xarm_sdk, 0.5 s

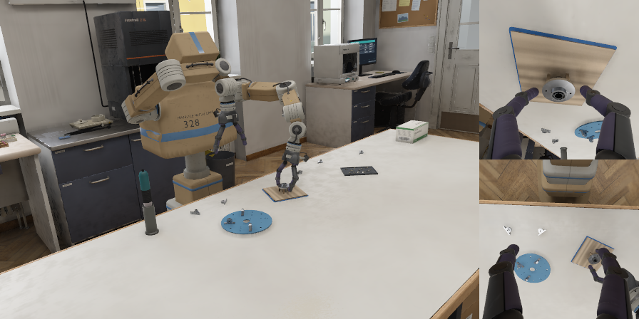R 345 -41 215, 0 0 -100, 0 100 0, 126, tips 0 -74 146, 0 74 147. L 481 118 34, -6 -31 -95, 98 -20 0, 68, tips 0 42 146, 0 -42 147. Base. Camera 1538 -956 643, -74 60 -31, 64 77 -7
right.set_servo_cartesian([345.0, -40.8, 215.3, -179.9, -0.2, 179.8])
right.set_gripper_position(850)
right.move_thumb(0.0, -74.4, 146.1)
right.move_index(0.0, 73.7, 146.7)
left.set_servo_cartesian([480.7, 118.0, 34.4, -179.9, 18.2, 78.7])
left.set_gripper_position(455)
left.move_thumb(0.0, 42.4, 146.0)
left.move_index(0.0, -41.7, 146.6)
base.move(0.0, 0.0, 0.0)

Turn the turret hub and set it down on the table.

right.set_servo_cartesian([345.1, -41.0, 215.2, -180.0, -0.1, 179.8])
right.move_index(0.0, 73.6, 146.8)
left.set_servo_cartesian([480.8, 117.9, 23.1, -180.0, 18.2, 78.7])
left.set_gripper_position(460)
left.move_thumb(0.0, 43.0, 146.1)
left.move_index(0.0, -42.3, 146.6)
